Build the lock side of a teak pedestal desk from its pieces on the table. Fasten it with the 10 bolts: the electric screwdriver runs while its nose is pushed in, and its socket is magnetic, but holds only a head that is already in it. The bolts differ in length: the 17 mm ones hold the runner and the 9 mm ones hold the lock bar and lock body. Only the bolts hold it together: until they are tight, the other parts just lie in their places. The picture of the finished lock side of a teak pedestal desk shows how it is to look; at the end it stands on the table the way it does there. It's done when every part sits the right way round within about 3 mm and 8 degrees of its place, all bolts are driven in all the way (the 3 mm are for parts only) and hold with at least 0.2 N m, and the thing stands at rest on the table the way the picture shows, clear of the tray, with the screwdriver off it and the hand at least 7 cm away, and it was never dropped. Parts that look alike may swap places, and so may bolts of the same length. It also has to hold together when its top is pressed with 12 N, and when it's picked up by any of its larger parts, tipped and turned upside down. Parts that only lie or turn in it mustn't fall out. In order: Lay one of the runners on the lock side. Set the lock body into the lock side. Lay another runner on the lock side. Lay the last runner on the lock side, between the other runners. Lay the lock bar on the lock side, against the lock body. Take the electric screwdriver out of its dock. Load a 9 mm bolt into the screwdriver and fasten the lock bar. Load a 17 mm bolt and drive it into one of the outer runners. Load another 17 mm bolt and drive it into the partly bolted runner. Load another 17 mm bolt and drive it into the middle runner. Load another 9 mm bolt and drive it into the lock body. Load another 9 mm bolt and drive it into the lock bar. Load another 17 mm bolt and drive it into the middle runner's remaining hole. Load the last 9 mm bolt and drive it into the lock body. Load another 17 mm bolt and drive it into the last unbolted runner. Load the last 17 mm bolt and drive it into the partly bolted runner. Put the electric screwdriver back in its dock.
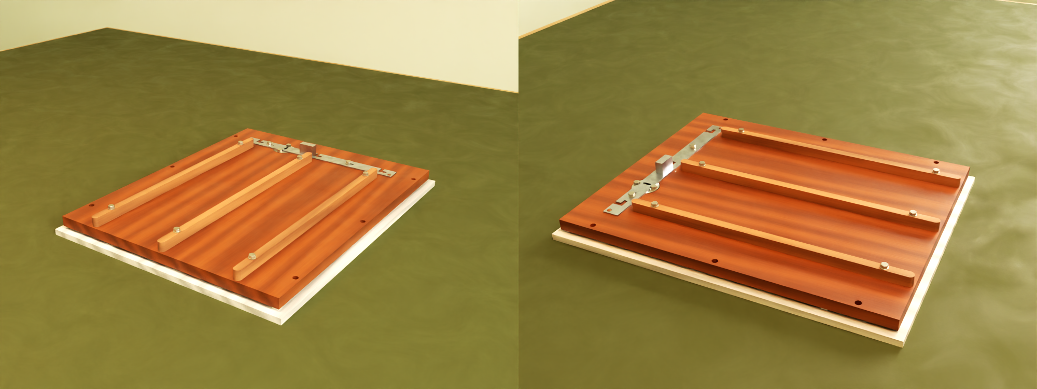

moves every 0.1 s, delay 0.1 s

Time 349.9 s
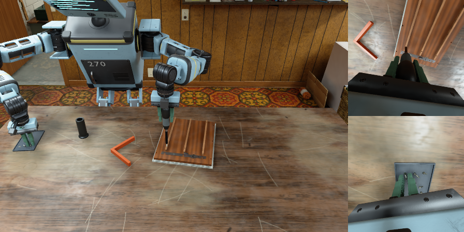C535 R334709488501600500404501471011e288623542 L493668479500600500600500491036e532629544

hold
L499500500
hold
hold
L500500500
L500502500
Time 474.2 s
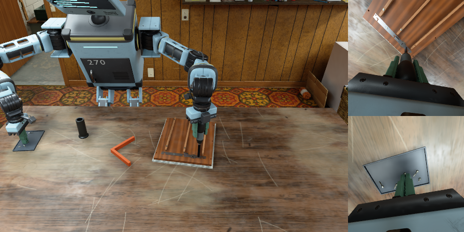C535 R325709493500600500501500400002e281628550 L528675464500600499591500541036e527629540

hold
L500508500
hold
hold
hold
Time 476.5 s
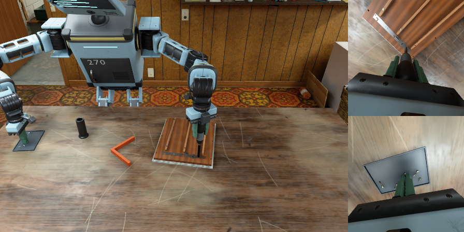C535 R325709493500600500501500400002e281628550 L528675464500600500591500541036e527629540

hold
hold
L500509499
hold
hold
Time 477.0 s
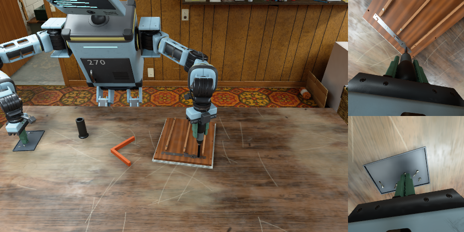C535 R325709493500600500501500400002e281628550 L528675464500600500591500541036e527629540

L500508500
hold
hold
hold
L500509499
hold
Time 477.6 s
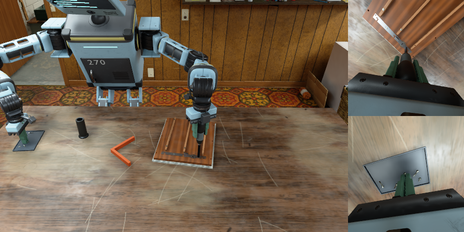C535 R325709493500600500501500400002e281628550 L528675464500600500591500541036e527629540

hold
L501508500
hold
hold
hold
hold
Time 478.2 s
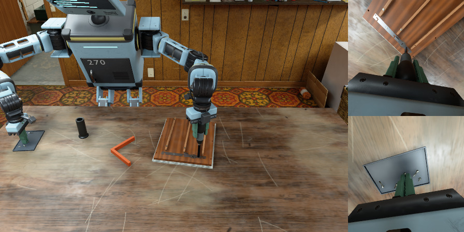C535 R325709493500600500501500400002e281628550 L528675464500600500591500541036e527629540

hold
hold
Le500498501
L500507499
R501500499 L500505499
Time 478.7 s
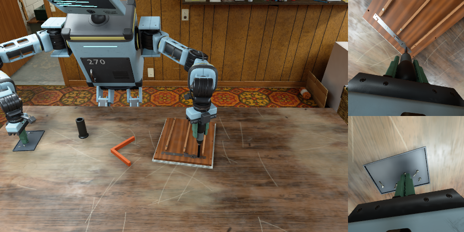C535 R325709493500600500501500400002e282627550 L528675464500600500591500541036e527628540

R500498500 L500503499
R500495500 L500501500
R501494500 L500501500
R501494500 L500501499
R500494499 L501501499
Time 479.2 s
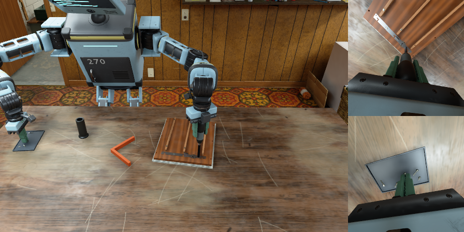C535 R326707493500600500501500400002e281626551 L528674464500600500591500541036e527628540

R500494499 L501501500
R500494500
R501494500 L500500501
R501495499
R500496499 L499499500
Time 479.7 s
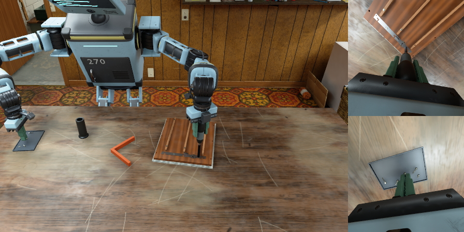C535 R326704493500600500501500400002e281625551 L528674464500600500591500541036e527628541

L499498499
L500498499
L500497499
L500496499
hold
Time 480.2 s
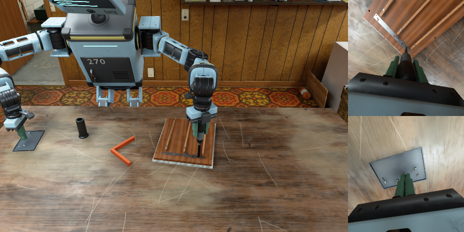C535 R326703493500600500501500400002e281625551 L528674463500600501591500541036e527628540

L500496500
hold
hold
hold
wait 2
L500499499499500499500
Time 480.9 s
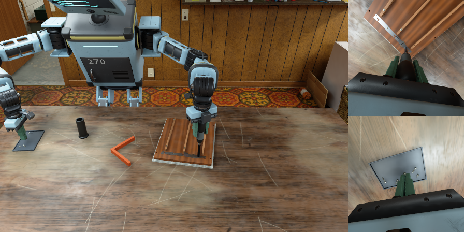C535 R326703493500600500501500400002e281625551 L528673463500600500591500541036e527627540

hold
R500500500 L501501501
L501501502
L500501503
L499501502500500500500
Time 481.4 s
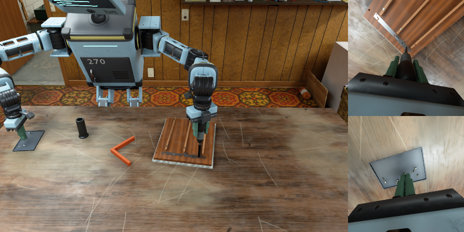C535 R326703493500600500501500400002e281625551 L528674464501600499591500541036e527628541

L498501500
L499500499
L500500498
L501499499
L501498500
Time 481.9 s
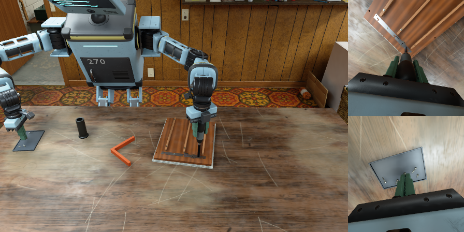C535 R326703493500600500501500400002e281625551 L528674464500600500591500541036e527628540

hold
L500497501
L499497501
L499497500
L500498499
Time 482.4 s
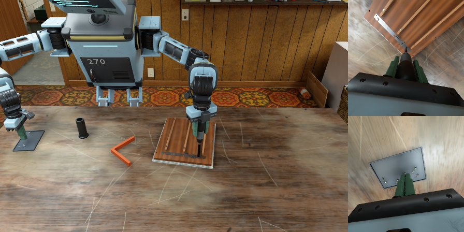C535 R326703493500600500501500400002e281625551 L528673464500600499591500541036e528628541

L501498498
L501498499
L500497501
hold
hold
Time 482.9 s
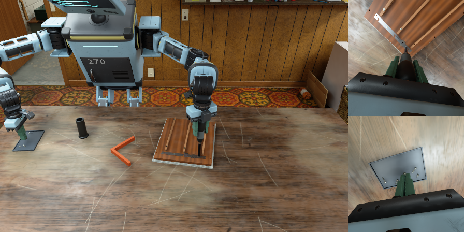C535 R326703493500600500501500400002e281625551 L528673464501600499591500541036e527627541

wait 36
R502497501500500499500 L499496501
R504492501500500498500 L499493501
R507485501499501497500 L495489503500501501500
R511478502499501497500 L488486506500502503500
R515469503500501495500 L479484511500504506500
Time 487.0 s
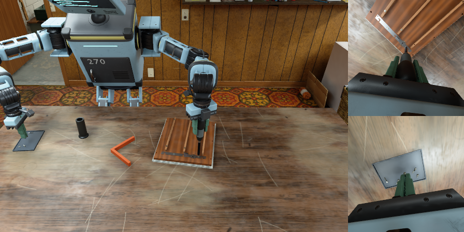C535 R329697493504600499500499400002e280623552 L526669465498600499592502540036e528626542

R520461504500501493500 L469484517501506509500
R527462505500501493500e500486500 L460485522501508512500
R533470505500502493500 L456487525501508513500
R539480506500502492500 L453488527501509514500
R542491507499501493500 L451488528500509514500
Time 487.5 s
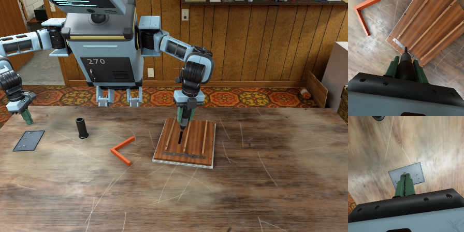C535 R342680496515599499497499400002e281618551 L507662475480598501594519529036e534628548

R546496508499501493500 L451488528499509514500
R550498510500501492500e514500484 L452489527499509515500
R553499510500501492500 L452489526499508515500
R554499510499502492500 L451488525498508515500e504505505
R551500510499502492500 L451487524498508515500
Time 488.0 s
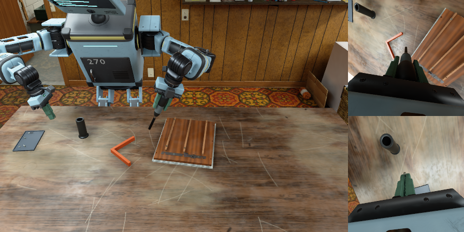C535 R369678501529596497495499400002e289619542 L481656489456590504589543513036e538632553

R547501509500501492500e520503483 L451487524498508515500
R547500508500501492500 L451488524497508514500
R550499509500501493500 L453491523496507514500
R553498510500502493500 L458494520497506512500
R553496509499502492500 L466495516498504510500
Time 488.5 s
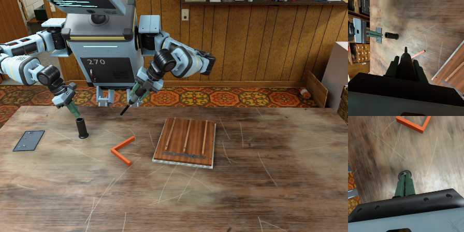C535 R399678506543590496492500400002e303621531 L453650503434575507575566496036e537637553

R546497507499501492500e527503485 L476498510499502506500
R537499506500501494500 L485501505499501503500e498503498
R527500505500501496500 L493501501499501502500
R518500503500500497500 L498500500
R509501501500500498500
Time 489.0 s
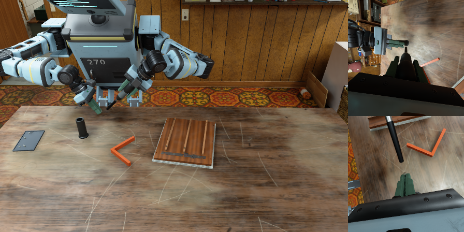C535 R417677510551586495490500401002e314623526 L445651506430571507571570493036e536639552

R503500500
hold
hold
hold
hold
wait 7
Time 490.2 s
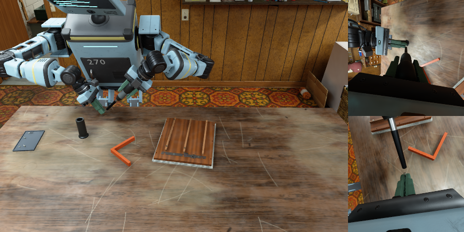C535 R419678510552585495490500401002e315623526 L445651506430571507571570493036e536639552

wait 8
R501499500
R502498499
R503496498
R505494498
R505493498
R503495499
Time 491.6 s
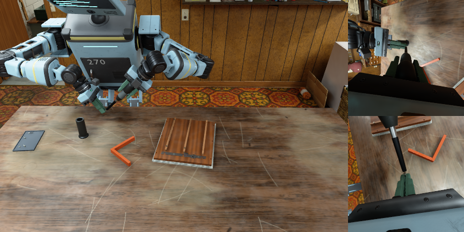C535 R421675509552585495490500401002e316622525 L445651506430571507571570493036e536639552

R502497499
R502497499
R503496499
R504496499
R504496500
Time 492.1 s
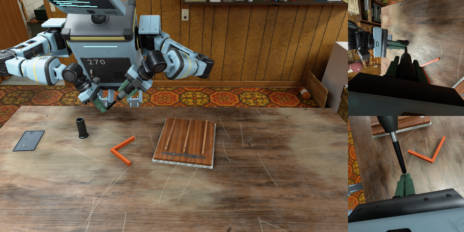C535 R421674508551586495490501401002e318621524 L446650506430571507571570493036e536639552

R504495500
R505495500
hold
R504496499
hold
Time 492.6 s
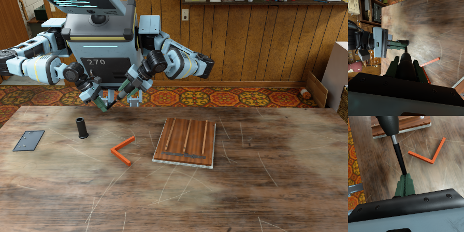C535 R423674508551586495490501401002e319621524 L446650505430571507571571493036e536639552

hold
hold
R501498500
R499500500
R498501500
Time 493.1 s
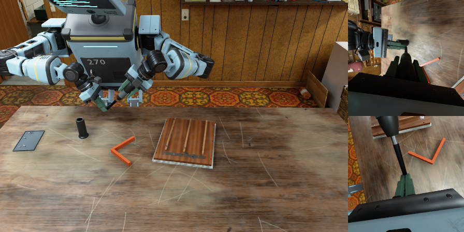C535 R422674508551586495490501401001e318621524 L446650505430571506571571493036e536639552

hold
hold
hold
hold
hold
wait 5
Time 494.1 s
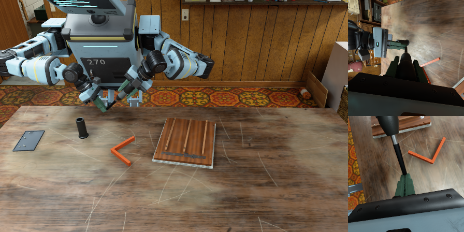C535 R422674508552586495490501400001e318622524 L445650506430571506571571493036e536639552

hold
hold
hold
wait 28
R501500500500500500515
R501500500500500500506
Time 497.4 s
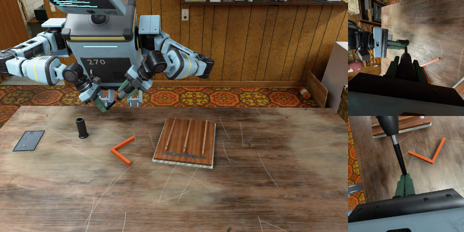C535 R422674508552586495490501400001e318622524 L445650506430571506571571493036e536639552

R500499500500500499505
hold
R498500500 L500499500
R494501500 L503497500
R489502500500501501503 L507495498501500500500
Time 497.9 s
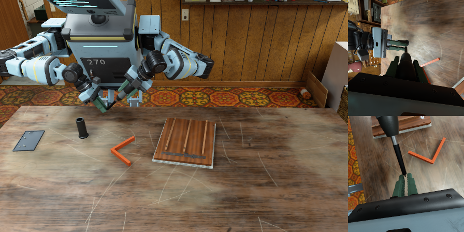C535 R421674508552585495490501400009e317622525 L446650506430571507571570493036e536639552

R479501501501502502500 L513494495501499498500
R470500500502503503500 L521496492501498495500
R463499498503504505500 L531499487502496492500
R459499497504505506500 L539503482503494490500
R453500496504506506500e470492517 L544506478504493487500
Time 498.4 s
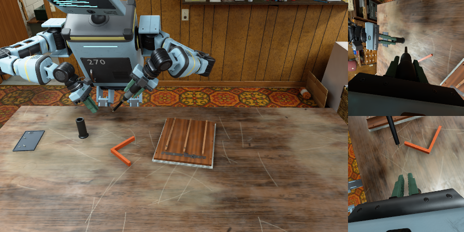C535 R404674507546589496483504401012e305620530 L460650500438578506578562500036e538635553

R447501496504507507500 L545509477504492485500e501488498
R446501495504508508500 L543509477503492486500
R446501495504508508500 L543508477502492486500
R447502496504507508500 L544510476502492486500
R448502496504507507500 L545509474502491485500
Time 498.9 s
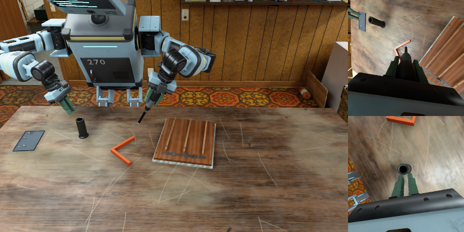C535 R378675505534594496470507405012e289617542 L481654489458591504590541515036e537630551

R448502495503508507500e479495522 L545509475502491486500
R447502495503508508500 L544508476501492486500
R449500495503508508500 L546508476500491485500
R452501495502507507500 L546508476500491485500
R453506494502507507500 L544510477500491486500
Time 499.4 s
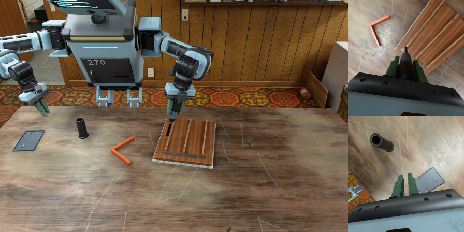C535 R350675502521598498456507411012e278616554 L506659476483598502594516531036e533627546

R454512494502508508503 L537512480499492488500
R459522496502508508500e494503510 L528512485499494491500
R465530498502508508500 L519511490499496494500
R473535499501507507496 L510508494499498496500
R481536500501506506500 L504509497
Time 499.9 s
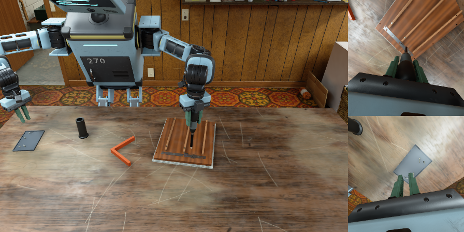C535 R327689500506600500441503419013e275620559 L523666467500600501591500542036e530625543

R487530499500505505500
R491525500500503503500
R496517500500502502500
R499509500
R500504499
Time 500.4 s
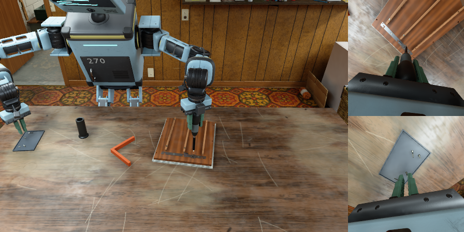C535 R322700500500600500437500423011e276624558 L523667467500600500591500542036e529625542

hold
hold
hold
hold
hold
hold
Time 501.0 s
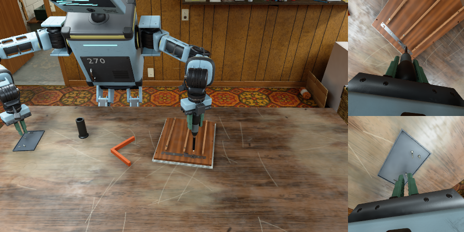C535 R322701500500600500437500422011e276624557 L523667467500600500591500542036e529625542

hold
hold
hold
hold
hold
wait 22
